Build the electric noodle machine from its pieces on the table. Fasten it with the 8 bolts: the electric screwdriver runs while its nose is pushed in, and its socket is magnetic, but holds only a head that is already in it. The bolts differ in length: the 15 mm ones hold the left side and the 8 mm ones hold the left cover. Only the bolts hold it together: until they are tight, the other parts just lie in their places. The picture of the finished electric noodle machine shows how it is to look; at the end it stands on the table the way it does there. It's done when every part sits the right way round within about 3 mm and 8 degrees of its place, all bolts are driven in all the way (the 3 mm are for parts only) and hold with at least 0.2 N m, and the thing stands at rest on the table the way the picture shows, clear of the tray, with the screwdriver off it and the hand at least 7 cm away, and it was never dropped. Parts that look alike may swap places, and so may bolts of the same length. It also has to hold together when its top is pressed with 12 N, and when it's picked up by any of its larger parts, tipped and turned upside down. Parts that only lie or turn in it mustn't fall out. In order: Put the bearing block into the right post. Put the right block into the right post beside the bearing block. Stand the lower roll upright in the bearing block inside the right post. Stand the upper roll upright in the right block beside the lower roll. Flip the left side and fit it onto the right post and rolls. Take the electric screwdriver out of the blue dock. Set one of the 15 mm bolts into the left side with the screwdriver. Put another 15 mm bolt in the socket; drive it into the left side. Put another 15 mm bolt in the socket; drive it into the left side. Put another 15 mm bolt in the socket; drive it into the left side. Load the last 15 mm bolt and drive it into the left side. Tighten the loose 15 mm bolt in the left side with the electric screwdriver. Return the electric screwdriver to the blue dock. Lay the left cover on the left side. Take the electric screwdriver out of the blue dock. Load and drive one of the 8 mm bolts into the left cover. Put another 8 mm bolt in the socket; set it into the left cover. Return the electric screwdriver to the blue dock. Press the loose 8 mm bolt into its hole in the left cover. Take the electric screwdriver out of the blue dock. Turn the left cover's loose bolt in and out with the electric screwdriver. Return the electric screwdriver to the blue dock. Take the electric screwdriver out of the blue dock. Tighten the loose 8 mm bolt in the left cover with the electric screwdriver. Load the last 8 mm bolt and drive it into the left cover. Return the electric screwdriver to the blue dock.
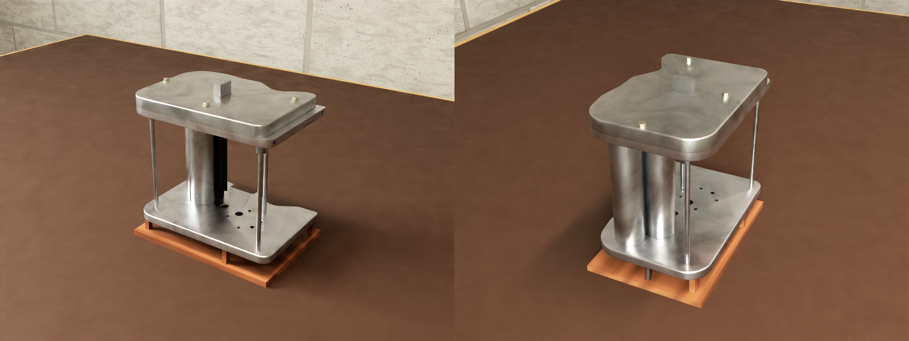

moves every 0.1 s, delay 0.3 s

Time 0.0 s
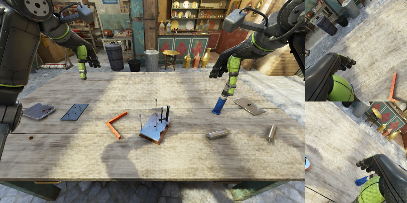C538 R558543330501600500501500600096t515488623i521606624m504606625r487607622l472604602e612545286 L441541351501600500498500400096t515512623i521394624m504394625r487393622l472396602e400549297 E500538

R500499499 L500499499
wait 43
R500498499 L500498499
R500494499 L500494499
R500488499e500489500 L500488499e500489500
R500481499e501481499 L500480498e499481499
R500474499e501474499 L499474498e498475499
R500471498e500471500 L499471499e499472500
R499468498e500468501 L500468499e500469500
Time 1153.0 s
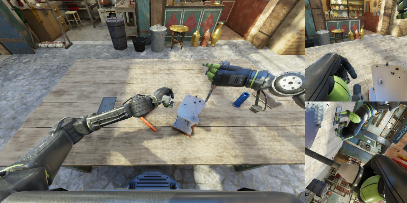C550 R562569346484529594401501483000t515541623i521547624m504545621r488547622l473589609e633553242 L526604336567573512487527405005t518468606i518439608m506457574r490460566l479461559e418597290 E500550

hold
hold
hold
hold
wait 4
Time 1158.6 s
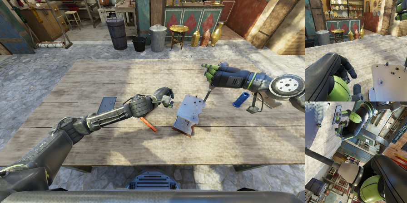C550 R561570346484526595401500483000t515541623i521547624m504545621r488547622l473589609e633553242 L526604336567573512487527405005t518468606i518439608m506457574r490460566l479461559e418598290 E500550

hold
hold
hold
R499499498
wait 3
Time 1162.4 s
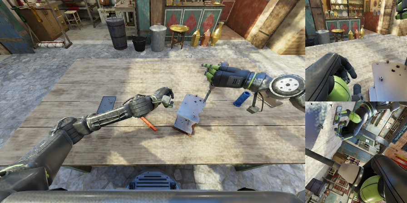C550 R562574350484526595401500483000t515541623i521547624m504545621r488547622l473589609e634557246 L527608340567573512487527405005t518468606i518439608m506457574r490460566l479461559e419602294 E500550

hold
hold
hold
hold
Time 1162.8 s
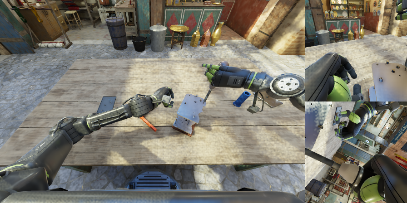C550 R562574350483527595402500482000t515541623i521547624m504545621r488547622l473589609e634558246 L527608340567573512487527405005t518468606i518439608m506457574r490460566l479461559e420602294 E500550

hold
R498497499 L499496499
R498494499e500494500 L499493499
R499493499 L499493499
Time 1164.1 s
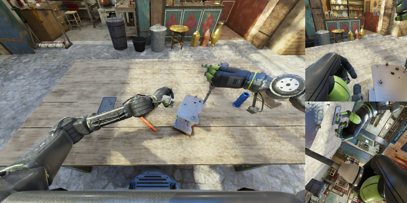C550 R561570346483526595402500482000t515541623i521547624m504545621r488547622l473589609e633553242 L526604336567573512487527405005t518468606i518439608m506457574r490460566l479461559e418597290 E500550

hold
hold
hold
hold
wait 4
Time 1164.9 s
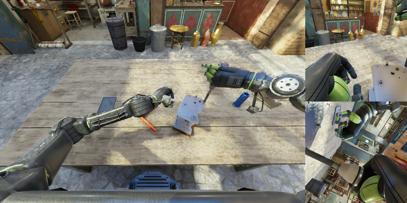C550 R561570346483526595402500482000t515541623i521547624m504545621r488547622l473589609e633553242 L526604336567573512487527405005t518468606i518439608m506457574r490460566l479461559e418597290 E500550

hold
hold
hold
hold
hold
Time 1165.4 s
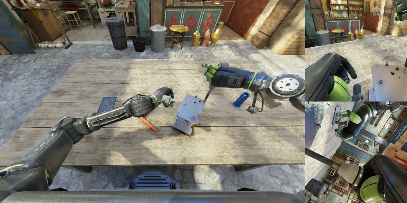C550 R561570346483526595402500482000t515541623i521547624m504545621r488547622l473589609e633553242 L526604336567573512487527405005t518468606i518439608m506457574r490460566l479461559e418597290 E500550

hold
hold
hold
hold
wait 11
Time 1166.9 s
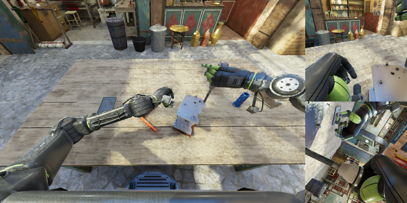C550 R561570346483526595402500482000t515541623i521547624m504545621r488547622l473589609e633553242 L526604336567573512487527405005t518468606i518439608m506457574r490460566l479461559e418597290 E500550

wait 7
R499498499
hold
R499498499500500500500
hold
hold
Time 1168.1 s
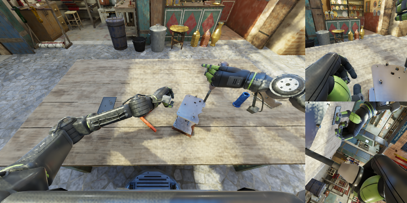C550 R561570346483526595402500482000t515541623i521547624m504545621r488547622l473589609e633553242 L526604336567573512487527405005t518468606i518439608m506457574r490460566l479461559e418597290 E500550

hold
hold
hold
hold
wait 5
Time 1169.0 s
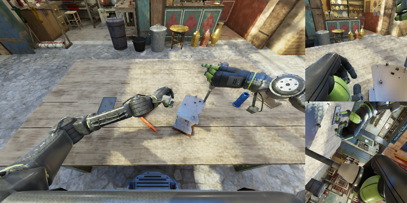C550 R561570346483526595402500482000t515541623i521547624m504545621r488547622l473589609e633553242 L526604336567573512487527405005t518468606i518439608m506457574r490460566l479461559e418597290 E500550

hold
hold
hold
hold
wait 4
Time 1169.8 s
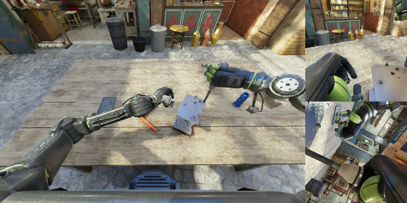C550 R561570346483526595402500482000t515541623i521547624m504545621r488547622l473589609e633553242 L526604336567573512487527405005t518468606i518439608m506457574r490460566l479461559e418597290 E500550

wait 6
R499501499 L499501499
R499504499 L499505499
R499505498e500506500 L499506499e501507501
hold
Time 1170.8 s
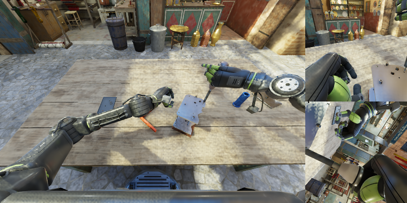C550 R561570346483526595402500482000t515541623i521547624m504545621r488547622l473589609e633553242 L526604336567573512487527405005t518468606i518439608m506457574r490460566l479461559e418597290 E500550

R499500498
Rt510525489
hold
hold
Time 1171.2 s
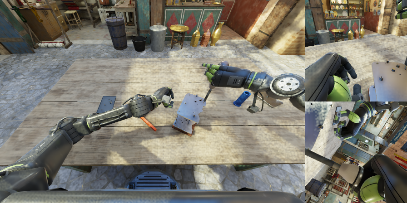C550 R562574350483526595402500482000t514541623i521547624m504545622r488547622l473589609e634557246 L527608340567573512487527405005t518468606i518439608m506457574r490460566l479461559e420602294 E500550

hold
hold
hold
hold
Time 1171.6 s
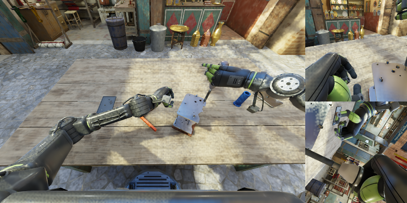C550 R562574350483526595402500482000t515541623i521547624m504545622r488547622l473589609e634557246 L527608340567573512487527405005t518468606i518439608m506457574r490460566l479461559e420602294 E500550

R499499499 L499497499
R499496499 L499494499
R498493499e500494500 L499492499e500493500
R498493499
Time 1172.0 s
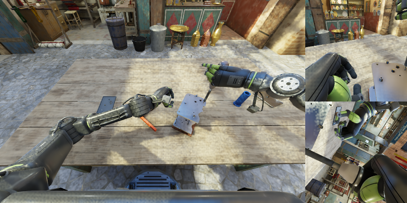C550 R562574350483526595402500482000t515541623i521547624m504545622r488547622l473589609e634557246 L527608340567573512487527405005t518468606i518439608m506457574r490460566l479461559e420602294 E500550

hold
hold
L499498499
hold
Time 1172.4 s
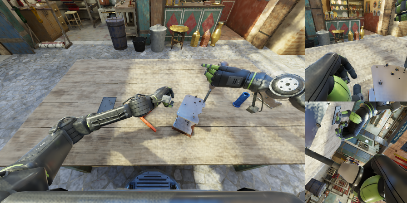C550 R561570346483526595402500482000t515541623i521547624m504545621r488547622l473589609e633553242 L526604336567573512487527405005t518468606i518439608m506457574r490460566l479461559e418597290 E500550

hold
hold
hold
hold
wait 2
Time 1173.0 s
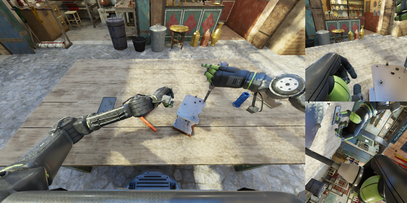C550 R561570346483526595402500482000t515541623i521547624m504545621r488547622l473589609e633553242 L526604336567573512488527405005t518468606i518439608m506457574r490460566l479461559e418597290 E500550

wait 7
Rt509525489
hold
hold
hold
hold
hold
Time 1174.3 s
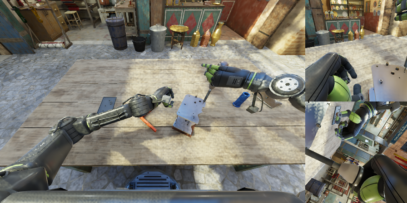C550 R561570346483526595402500482000t515541623i521547624m504545622r488547622l473589609e633553242 L526604336567573512487527405005t518468606i518439608m506457574r490460566l479461559e418597290 E500550

hold
hold
hold
hold
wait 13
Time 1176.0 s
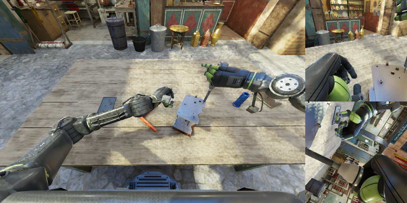C550 R561570346483526595402500482000t515541623i521547624m504545622r488547622l473589609e633553242 L526604336567573512487527405005t518468606i518439608m506457574r490460566l479461559e418597290 E500550

hold
hold
hold
hold
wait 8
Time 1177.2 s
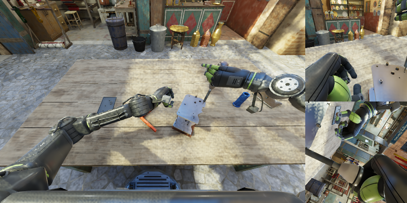C550 R561570346483526595402500482000t515541623i521547624m504545622r488547622l473589609e633553242 L526604336567573512487527405005t518468606i518439608m506457574r490460566l479461559e418597290 E500550

hold
hold
hold
hold
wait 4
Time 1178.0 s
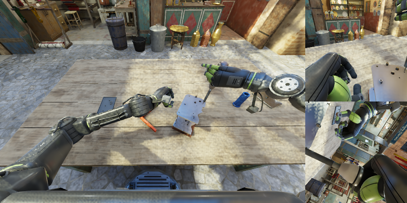C550 R561570346483526595402500482000t515541623i521547624m504545622r488547622l473589609e633553242 L526604336567573512487527405005t518468606i518439608m506457574r490460566l479461559e418597290 E500550

hold
hold
hold
hold
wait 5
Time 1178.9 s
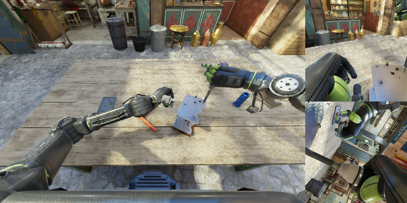C550 R561570346483526595402500482000t515541623i521547624m504545622r488547622l473589609e633553242 L526604336567573512487527405005t518468606i518439608m506457574r490460566l479461559e418597290 E500550

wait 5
R500498498
hold
hold
hold
hold
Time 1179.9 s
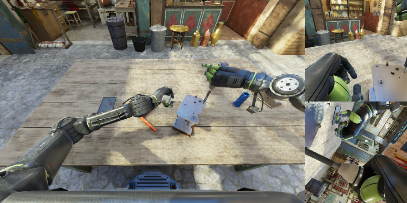C550 R561570346483526595402500482000t515541623i521547624m504545622r488547622l473589609e633553242 L526604336567573512487527405005t518468606i518439608m506457574r490460566l479461559e418597290 E500550

hold
hold
hold
hold
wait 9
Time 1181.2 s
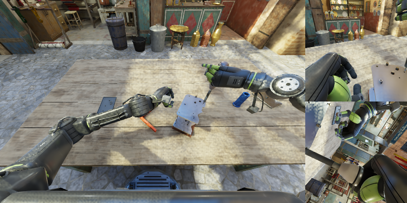C550 R561570346483526595402500482000t515541623i521547624m504545622r488547622l473589609e633553242 L526604336567573512487527405005t518468606i518439608m506457574r490460566l479461559e418597290 E500550

hold
hold
hold
hold
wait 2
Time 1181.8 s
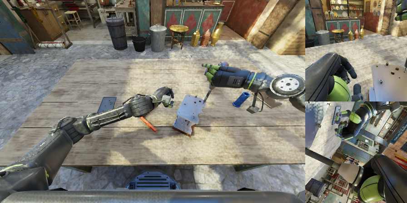C550 R561570346483526595402500482000t515541623i521547624m504545622r488547622l473589609e633553242 L526604336567573512487527405005t518468606i518439608m506457574r490460566l479461559e418597290 E500550

hold
hold
hold
hold
R498498499
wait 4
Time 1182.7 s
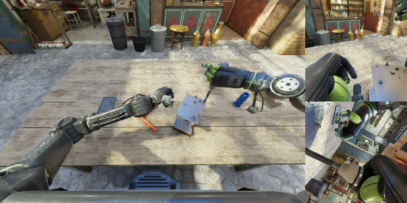C550 R561570346483526595402500482000t515541623i521547624m504545622r488547622l473589609e633553242 L526604336567573512487527405005t518468606i518439608m506457574r490460566l479461559e418597290 E500550

hold
hold
hold
hold
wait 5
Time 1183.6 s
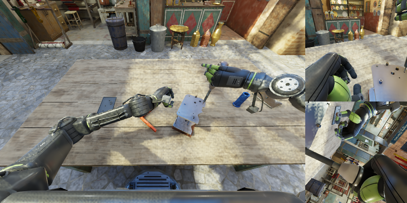C550 R561570346483526595402500482000t515541623i521547624m504545622r488547622l473589609e633553242 L526604336567573512487527405005t518468606i518439608m506457574r490460566l479461559e418597290 E500550

hold
hold
hold
hold
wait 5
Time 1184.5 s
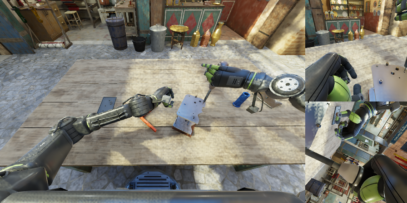C550 R561570346483526595402500482000t515541623i521547624m504545622r488547622l473589609e633553242 L526604336567573512487527405005t518468606i518439608m506457574r490460566l479461559e418597290 E500550

hold
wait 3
R499499499 L499500499
R499502499 L499503499
R499505499e500506500 L499505499e501506500
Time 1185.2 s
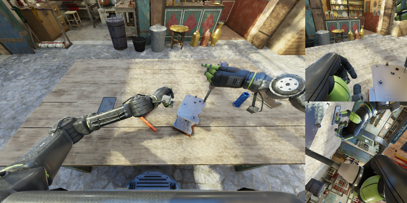C550 R561570346483526595402500482000t515541623i521547624m504545622r488547622l473589609e633553242 L526604336567573512487527405005t518468606i518439608m506457574r490460566l479461559e418597290 E500550

R499504499 L499504499
hold
hold
hold
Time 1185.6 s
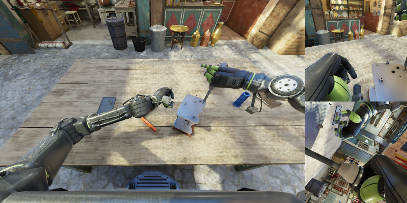C550 R561571346483526595402500482000t515541623i521547624m504545622r488547622l473589609e633553242 L526605336567573512488527405005t518468606i518439608m506457574r490460566l479461559e418598290 E500550

hold
R499500498
R499500498
hold
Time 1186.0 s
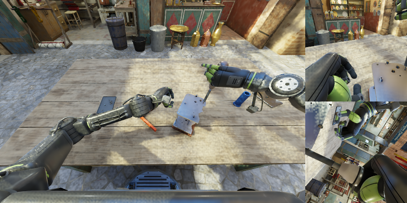C550 R562574350483526595402500482000t515541623i521547624m504545622r488547622l473589609e634558247 L527609340567573512487527405005t518468606i518439608m506457574r490460566l479461559e420602294 E500550

hold
hold
R499499499 L499497499
R499495499 L499494499
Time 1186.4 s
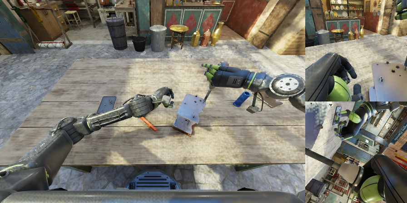C550 R562574350483526595402500482000t515541623i521547624m504545622r488547622l473589609e634558246 L527609340567573512487527405005t518468606i518439608m506457574r490460566l479461559e420602294 E500550

R498493499e500494500 L499492499e500493501
hold
hold
hold
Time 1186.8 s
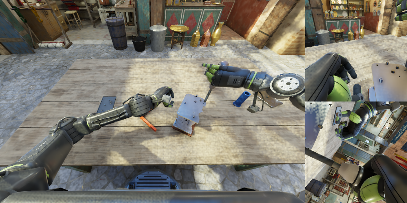C550 R562574350483526595402500482000t515541623i521547624m504545622r488547622l473589609e634558246 L527608340567573512487527405005t518468606i518439608m506457574r490460566l479461559e420602294 E500550

hold
hold
hold
hold
hold
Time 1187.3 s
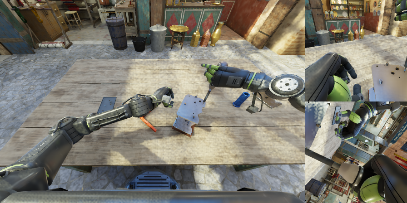C550 R561570346483526595402500482000t515541623i521547624m504545622r488547622l473589609e633553243 L526604336567573512488527405005t518468606i518439608m506457574r490460566l479461559e418597290 E500550

hold
hold
hold
hold
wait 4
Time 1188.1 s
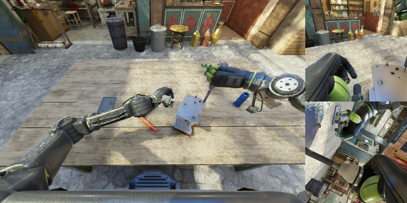C550 R561570346483526595402500482000t515541623i521547624m504545622r488547622l473589609e633553242 L526604336567573512487527405005t518468606i518439608m506457574r490460566l479461559e418597290 E500550

hold
hold
hold
hold
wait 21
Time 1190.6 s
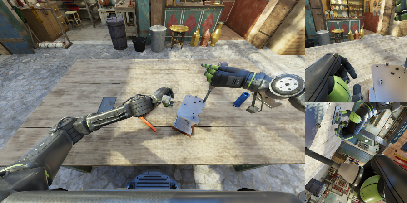C550 R561570346483526595402500482000t515541623i521547624m504545622r488547622l473589609e633553242 L526604336567573512487527405005t518468606i518439608m506457574r490460566l479461559e418597290 E500550

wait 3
L499499499
R500501498 L499501499
R500504498e500505499 L499505499
R499504499 L499505499
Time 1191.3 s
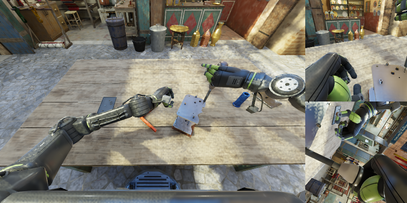C550 R561570346483526595402500482000t515541623i521547624m504545622r488547622l473589609e633553242 L526604336567573512487527405005t518468606i518439608m506457574r490460566l479461559e418597290 E500550

hold
hold
hold
hold
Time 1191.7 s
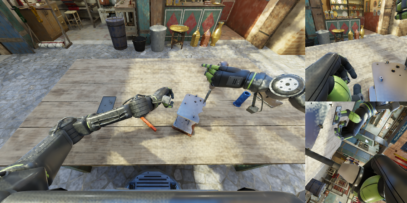C550 R562574350483526595402500482000t515541623i521547624m504545622r488547622l473589609e634558246 L527609340567573512487527405005t518468606i518439608m506457574r490460566l479461559e419602294 E500550

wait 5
R499499499 L499498499
R499496498 L499494499
R498493498e500494500 L499492499
R498493499 L499494499
hold
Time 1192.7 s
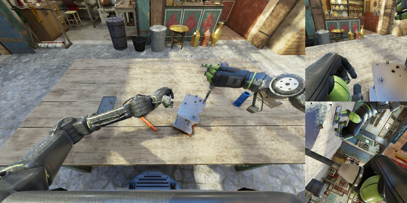C550 R562574350483526595402500482000t515541623i521547624m504545622r488547622l473589609e634558246 L527609340567573512487527405005t518468606i518439608m506457574r490460566l479461559e420602294 E500550

hold
hold
hold
hold
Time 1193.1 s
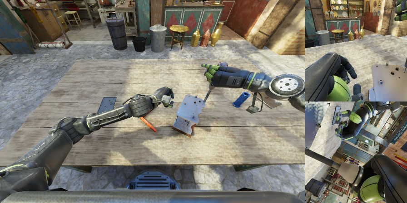C550 R561570346483526595402500482000t515541623i521547624m504545622r488547622l473589609e633553242 L526604336567573512487527405005t518468606i518439608m506457574r490460566l479461559e418598290 E500550

hold
hold
hold
hold
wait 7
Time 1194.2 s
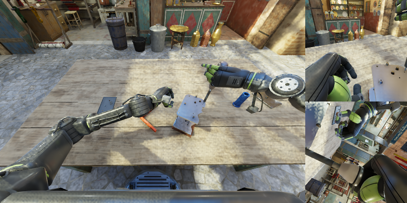C550 R561570346483526595402500482000t515541623i521547624m504545622r488547622l473589609e633553242 L526604336567573512487527405005t518468606i518439608m506457574r490460566l479461559e418597290 E500550

hold
hold
hold
hold
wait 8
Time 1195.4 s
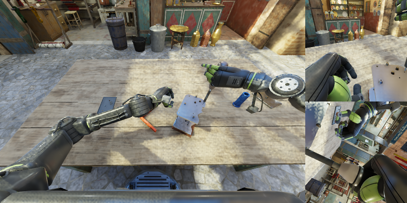C550 R561570346483526595402500482000t515541623i521547624m504545622r488547622l473589609e633553242 L526604336567573512487527405005t518468606i518439608m506457574r490460566l479461559e418597290 E500550

hold
hold
hold
hold
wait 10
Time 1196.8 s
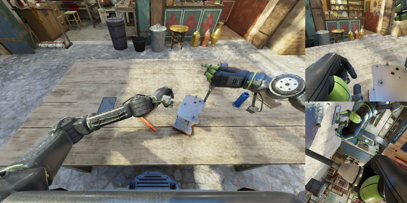C550 R561570346483526595402500482000t515541623i521547624m504545622r488547622l473589609e633553242 L526604336567573512487527405005t518468606i518439608m506457574r490460566l479461559e418597290 E500550

hold
hold
R499498498
hold
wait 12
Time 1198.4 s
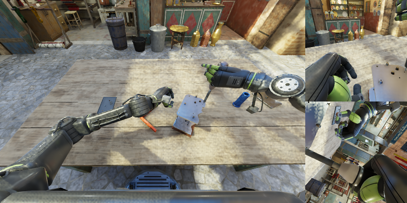C550 R561570346483526595402500482000t515541623i521547624m504545622r488547622l473589609e633553242 L526604336567573512487527405005t518468606i518439608m506457574r490460566l479461559e418597290 E500550

hold
hold
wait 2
Rt510525488
hold
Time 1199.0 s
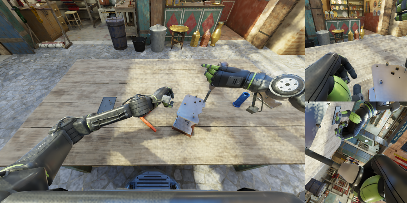C550 R561570346483526595402500482000t515541623i521547624m504545622r488547622l473589609e633553242 L526604336567573512487527405005t518468606i518439608m506457574r490460566l479461559e418597290 E500550

hold
Rt510525489
hold
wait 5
R498497498
